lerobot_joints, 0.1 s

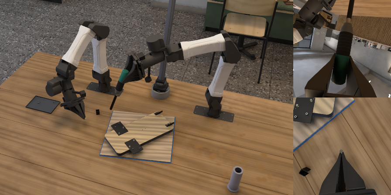R joints -18 -2 131 40 58 93, 363 -267 70, 32 45 -83, 92 -36 16, 1. L joints 66 -10 111 2 108 10, 282 -93 276, 66 -72 -22, 72 69 -9, 30. Camera 1355 363 1150, -73 -24 -64, -32 95 1
{"right_j1.pos": -18.4, "right_j2.pos": -2.2, "right_j3.pos": 131.0, "right_j4.pos": 40.5, "right_j5.pos": 58.1, "right_j6.pos": 93.4, "right_grip.pos": 2, "left_j1.pos": 66.4, "left_j2.pos": -9.7, "left_j3.pos": 111.5, "left_j4.pos": 1.7, "left_j5.pos": 108.3, "left_j6.pos": 9.5, "left_grip.pos": 40}

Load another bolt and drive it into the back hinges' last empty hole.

{"right_j1.pos": -13.8, "right_j2.pos": -4.5, "right_j3.pos": 134.2, "right_j4.pos": 38.1, "right_j5.pos": 52.3, "right_j6.pos": 93.7, "right_grip.pos": 0, "left_j1.pos": 66.4, "left_j2.pos": -9.7, "left_j3.pos": 111.5, "left_j4.pos": 1.7, "left_j5.pos": 108.3, "left_j6.pos": 9.5, "left_grip.pos": 26}
